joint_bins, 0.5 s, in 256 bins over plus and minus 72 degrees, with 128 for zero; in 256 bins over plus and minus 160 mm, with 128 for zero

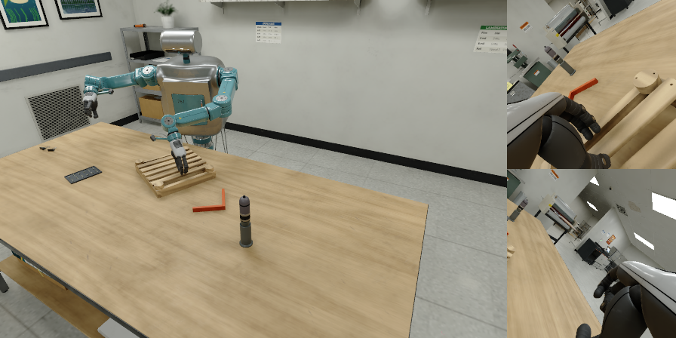R joints 62 75 -38 116 68 -47 21, 573 -319 264, 40 14 -91, 85 31 42, 28, tips 16 17 106, 16 76 108, 7 44 74. L joints 87 12 -87 66 38 -92 101, 658 138 69, 4 4 -100, -69 -72 -6, 31, tips 15 -24 124, 24 -70 125, 7 -70 125. Torso joints 225. Base. Camera 1814 707 761, -86 -17 -49, -18 98 -2

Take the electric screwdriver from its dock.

128 128 128 128 128 128 128 73 128 128 128 128 128 128 128 128 128 133 124 132 108 130 136 113 116 128 132 128 128 123 128 128 123 128 128 128 128 128
